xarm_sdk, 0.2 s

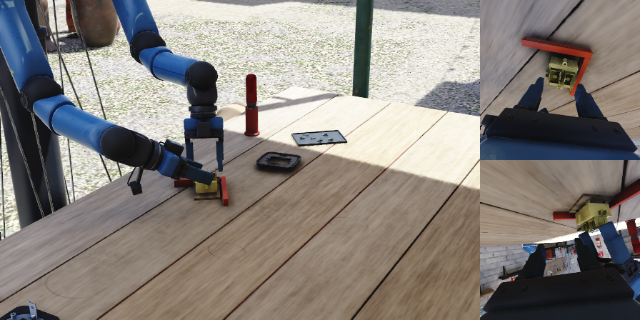R 664 -166 97, 44 74 -51, -86 51 0, 56. L 619 -88 73, 17 -23 -96, 81 59 0, 61. Base. Camera 1517 -1319 740, -50 77 -39, 84 54 -2
right.set_servo_cartesian([663.6, -166.0, 97.1, -179.4, 59.6, -119.9])
right.set_gripper_position(509)
left.set_servo_cartesian([618.8, -88.1, 73.2, 180.0, 16.5, 125.8])
left.set_gripper_position(555)
base.move(0.0, 0.0, 0.0)

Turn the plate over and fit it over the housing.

left.set_servo_cartesian([617.6, -84.9, 83.8, 180.0, 16.4, 125.8])
base.move(-0.1, 0.1, 0.0)
